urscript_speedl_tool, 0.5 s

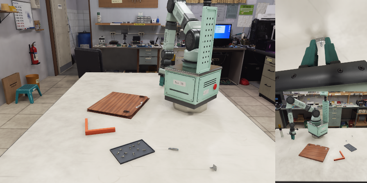R 187 460 1504, -11 99 7, -51 0 -86, 20. Camera 487, 0 33 94, 100 -1 0

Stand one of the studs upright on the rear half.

speedl(in_tool([0.007, -0.001, -0.005, 0.00, -0.68, 0.00]), a=5)
rq_move(203)
